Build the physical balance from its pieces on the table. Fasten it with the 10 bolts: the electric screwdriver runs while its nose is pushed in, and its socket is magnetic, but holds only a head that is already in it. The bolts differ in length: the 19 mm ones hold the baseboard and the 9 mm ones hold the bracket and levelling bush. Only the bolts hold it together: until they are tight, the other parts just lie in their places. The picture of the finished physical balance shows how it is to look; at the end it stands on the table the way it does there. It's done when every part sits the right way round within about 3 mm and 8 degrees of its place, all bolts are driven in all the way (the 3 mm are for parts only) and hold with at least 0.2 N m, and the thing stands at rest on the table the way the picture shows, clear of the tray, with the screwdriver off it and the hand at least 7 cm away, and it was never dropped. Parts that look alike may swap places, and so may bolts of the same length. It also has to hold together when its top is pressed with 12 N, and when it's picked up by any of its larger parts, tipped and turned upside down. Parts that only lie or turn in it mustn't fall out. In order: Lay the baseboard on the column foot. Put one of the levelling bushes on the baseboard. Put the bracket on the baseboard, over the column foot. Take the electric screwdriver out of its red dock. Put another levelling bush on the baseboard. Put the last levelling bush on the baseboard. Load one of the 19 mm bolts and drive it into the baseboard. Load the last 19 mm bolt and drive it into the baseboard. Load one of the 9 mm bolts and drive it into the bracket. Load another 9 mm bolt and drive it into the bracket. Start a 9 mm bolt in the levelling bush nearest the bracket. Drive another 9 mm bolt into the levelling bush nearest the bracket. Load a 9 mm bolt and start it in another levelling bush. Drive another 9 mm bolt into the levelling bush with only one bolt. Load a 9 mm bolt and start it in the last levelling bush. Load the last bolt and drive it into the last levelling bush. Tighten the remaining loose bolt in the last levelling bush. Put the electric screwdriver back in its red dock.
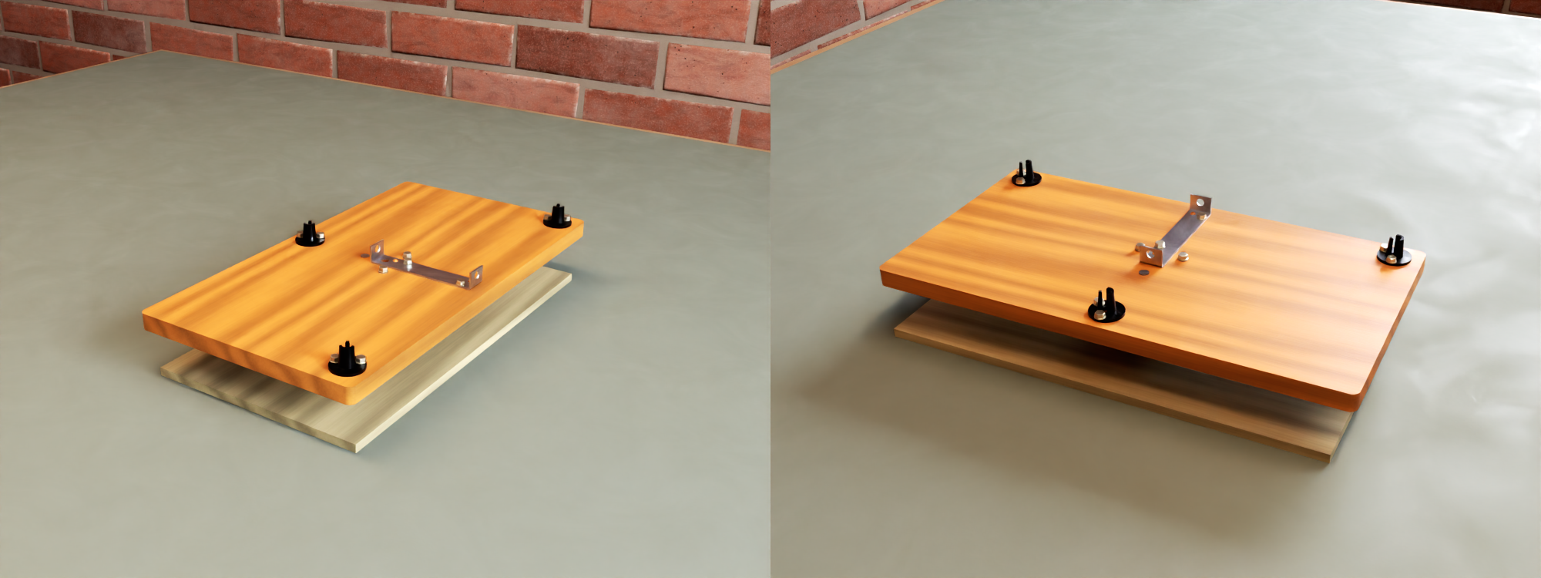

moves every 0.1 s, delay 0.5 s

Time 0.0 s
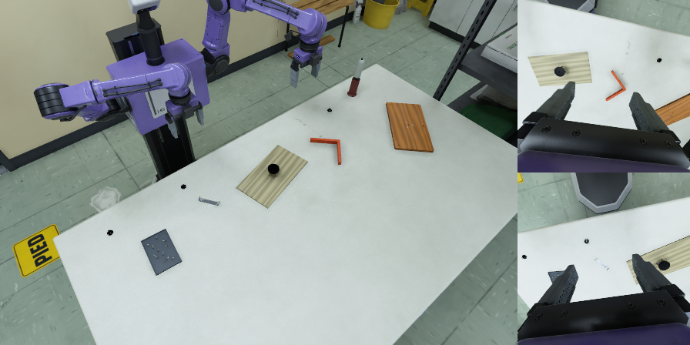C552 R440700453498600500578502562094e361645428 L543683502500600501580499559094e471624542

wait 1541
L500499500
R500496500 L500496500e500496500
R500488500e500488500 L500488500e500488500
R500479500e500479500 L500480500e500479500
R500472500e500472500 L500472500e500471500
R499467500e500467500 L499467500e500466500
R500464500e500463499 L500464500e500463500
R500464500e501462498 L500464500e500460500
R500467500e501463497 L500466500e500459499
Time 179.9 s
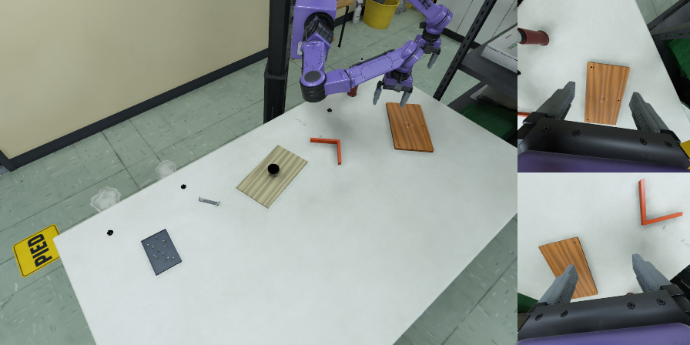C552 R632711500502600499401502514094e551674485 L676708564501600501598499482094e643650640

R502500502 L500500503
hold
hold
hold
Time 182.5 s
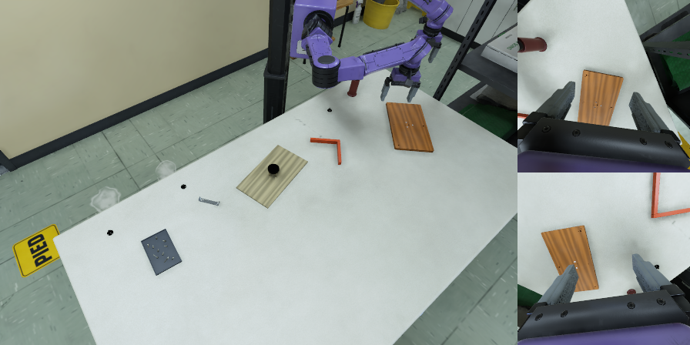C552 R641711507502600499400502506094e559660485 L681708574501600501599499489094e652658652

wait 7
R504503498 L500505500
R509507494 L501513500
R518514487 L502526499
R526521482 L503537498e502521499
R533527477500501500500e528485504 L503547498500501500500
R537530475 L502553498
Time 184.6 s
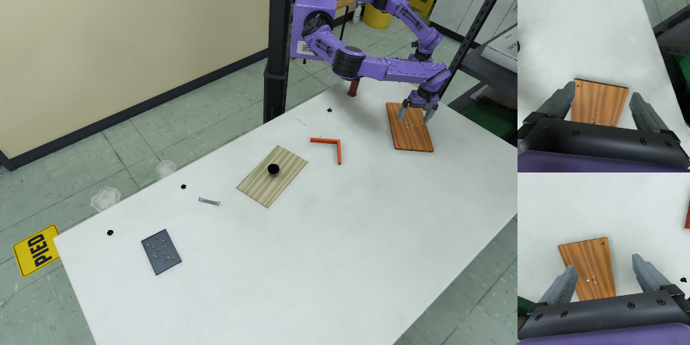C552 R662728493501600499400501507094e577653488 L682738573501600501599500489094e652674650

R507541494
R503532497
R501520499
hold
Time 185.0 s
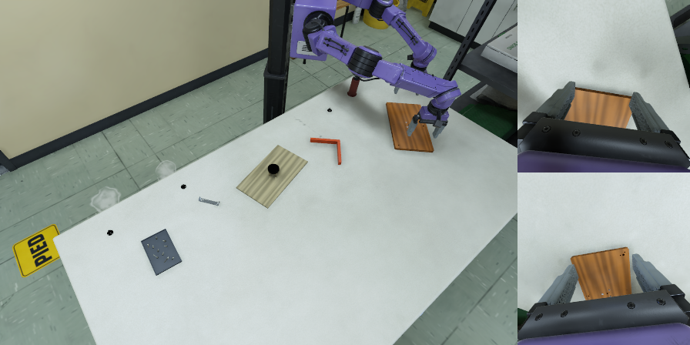C552 R675744485501600499400501508094e595658494 L682753572501600501599500488094e649683645

L500500500
hold
hold
hold
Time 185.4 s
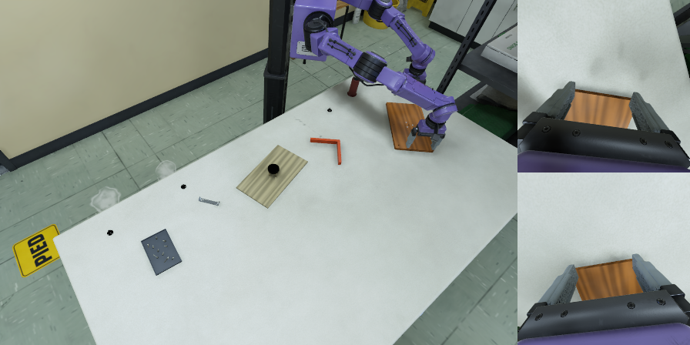C552 R677755483502600499400502509094e600663496 L682754572501600501599499488094e649683646

R500500500
hold
hold
hold
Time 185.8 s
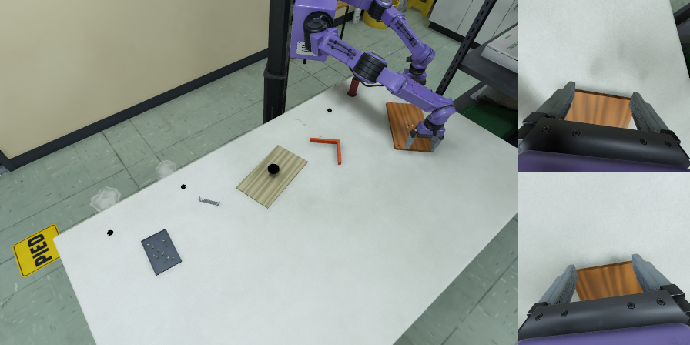C552 R677757483502600499400502509094e600664496 L682754571501600501599499488094e649683646

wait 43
R501500501 L500500501
R502500502500499500500 L501500503 B500500497
R504500504 L502500504500499500500 B500500493
R505500505500499500500 L502499505 B500500488
R507500506500498500500 L502499506500498500500 B500500484
R509500508 L503500509500498500500 B500500481
R513499511500497500500 L504500512500497500500 B500500480
R516499515500497500500e512505508 L506500516500497500500 B500500479
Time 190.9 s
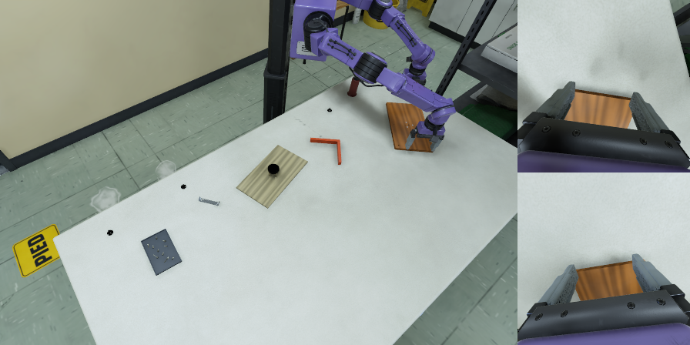C552 R677757483502600499400502509094e600664496 L682754571501600500599499487094e649683646

R519499517500496500500 L507500518500496500500 B500500479
R520500517500496500500 L508500519500496500500 B500500480
R521500517500496500500 L507499518500496500500 B500500482
R520500517500496500500 L507500518500496500500 B500500485
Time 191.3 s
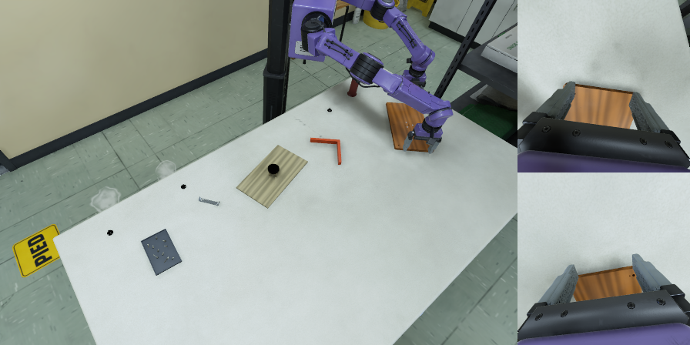C552 R672757480502600499401502512094e596664496 L681754567501600500599499485094e652682644

R518500516500496500500 L507500517500496501500 B500500489
R515500514 L506500516e504502513 B500500494
R513499511499497499500e510503508 L505500513500498500500
R511500510 L504500511500498500500e503501510
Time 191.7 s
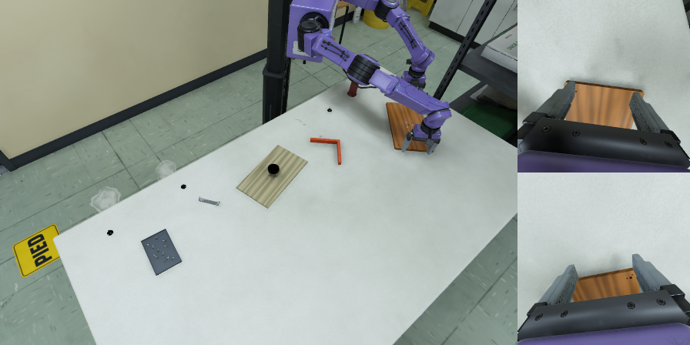C552 R671757479502600499401502512094e595666497 L680754567502600500599498484094e656682644

R508500507500498500500e505506504 L503501508
R506499505 L502498504500499500500
R502501502
hold
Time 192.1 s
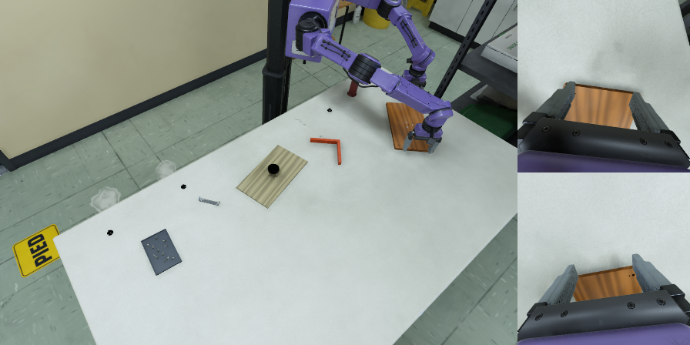C552 R674757481502600499401502511094e597667500 L681754569501600500599499485094e659681647

hold
hold
hold
hold
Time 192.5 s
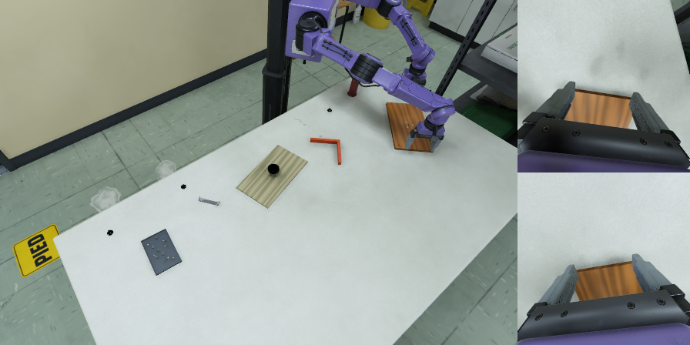C552 R677757483502600499400502509094e599669502 L682754571501600500599499487094e660682650

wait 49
R499505500 L500505499
R499514500 L501514498500499500500
R499521500 L500522498
R500524500 L500525499
R500520501 L499523498
R500515504 L500517498
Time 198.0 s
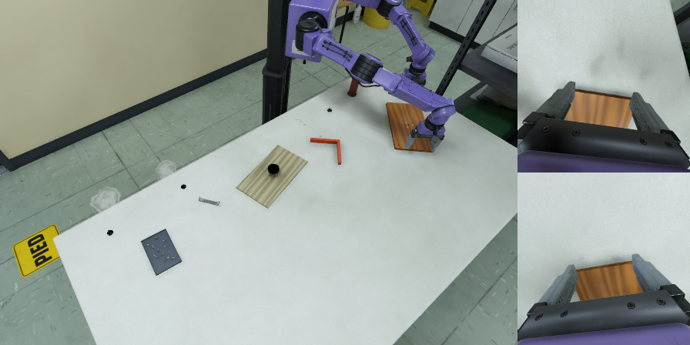C552 R677757483502600499400502509094e600669502 L682754571501600500599499487094e660682650

R500509506 L499510496
R500504507 L499504494
R501502508 L499501492
R501500508 L499500492
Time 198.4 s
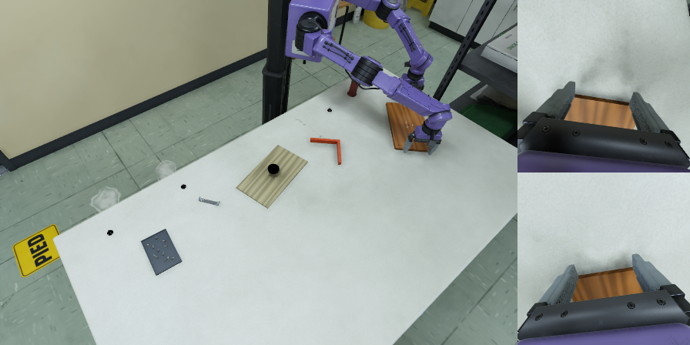C552 R677764483502600499400502509094e601672503 L682761571501600501599499488094e659685648

R501500507 L499499493
R502500507
hold
hold
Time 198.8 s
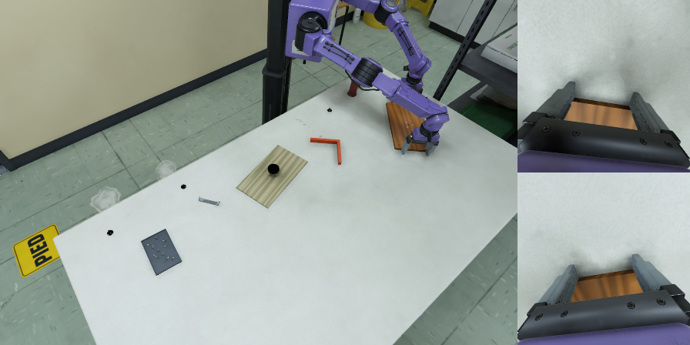C552 R677767486502600499400502509094e602674504 L682765569501600501599499488094e657687644

hold
hold
hold
hold
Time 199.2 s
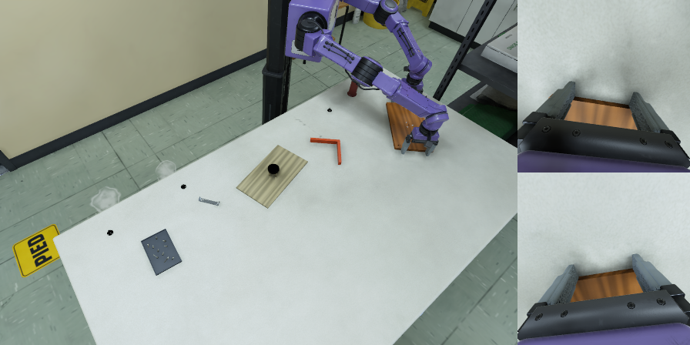C552 R676767485502600497400502509094e602674504 L682765569501600502599499488094e657687643

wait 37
R502493508 L498493494e500501500
R502486508 L498485493
R501477509502500500500 L498475494
R500471509 L498468495498500500500
R499463510502501500500e490480492 L500461495498501500500
R498457509503502500500 L501455493498502500500
R498453508503502500500 L502451493498502501500
